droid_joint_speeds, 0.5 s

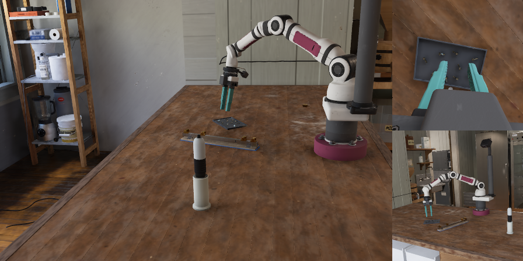R joints 41 59 61 -6 72 -108, 436 -309 70, 15 16 -98, 64 -76 -3, 33. Camera 206 1356 516, 20 -93 -31, -98 -20 -4

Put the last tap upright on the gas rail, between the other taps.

[0.46, 0.15, -0.20, 0.18, 0.06, -0.09, 0.59]
